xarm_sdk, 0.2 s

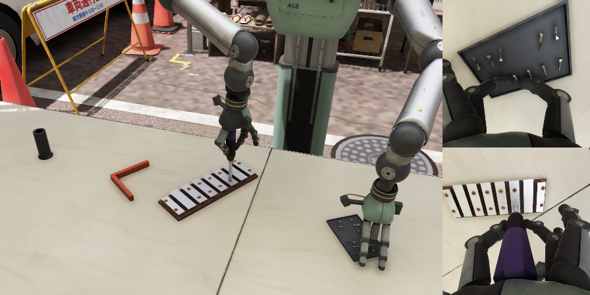R 530 -143 141, -7 -8 -99, -85 53 2, 21, tips 0 -21 144, 23 77 145, 0 18 145, -23 78 145. L 640 261 3, 3 -6 -100, -99 -10 -3, 5, tips 0 12 128, 23 -103 129, 0 -11 130, -23 -103 129. Base. Camera 1496 111 808, -80 -24 -56, -29 96 1
right.set_servo_cartesian([529.9, -142.8, 141.4, 179.1, -6.1, -122.1])
right.set_gripper_position(142)
right.move_thumb(0.0, -20.6, 143.9)
right.move_index(23.0, 77.4, 144.8)
right.move_middle(0.0, 18.2, 145.1)
right.move_ring(-23.0, 77.8, 145.4)
left.set_servo_cartesian([639.6, 260.9, 3.0, -178.5, -3.7, -84.1])
left.set_gripper_position(35)
left.move_thumb(0.0, 12.0, 128.4)
left.move_index(23.0, -102.8, 128.9)
left.move_middle(0.0, -10.9, 130.5)
left.move_ring(-23.0, -102.6, 129.0)
base.move(0.0, 0.0, 0.0)

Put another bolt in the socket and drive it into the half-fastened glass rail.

right.set_servo_cartesian([529.5, -143.7, 135.8, 178.9, -6.2, -122.4])
right.set_gripper_position(43)
right.move_thumb(0.0, 2.8, 133.3)
right.move_index(23.0, 77.5, 144.7)
right.move_middle(0.0, -16.8, 126.3)
left.set_servo_cartesian([639.8, 261.1, 1.0, -178.5, -3.7, -84.1])
left.set_gripper_position(32)
left.move_thumb(0.0, 12.5, 128.9)
left.move_middle(0.0, -9.9, 130.4)
left.move_ring(-23.0, -102.6, 128.9)
